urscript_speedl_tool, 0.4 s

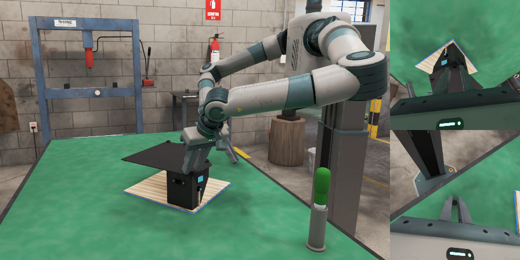R 181 464 1338, 48 84 -26, -49 0 -87, 17. L -11 341 903, -28 84 47, -86 0 -51, 30. Base. Camera 486, 0 24 97, 100 0 0

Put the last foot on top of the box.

speedl(in_tool([0.097, 0.062, -0.099, -0.08, 0.40, 0.20]), a=5) # right
rq_move(234) # right
speedl(in_tool([-0.161, -0.069, 0.004, 0.13, -0.34, 0.36]), a=5) # left
rq_move(196) # left
set_base([0.000, 0.000, 0.000])
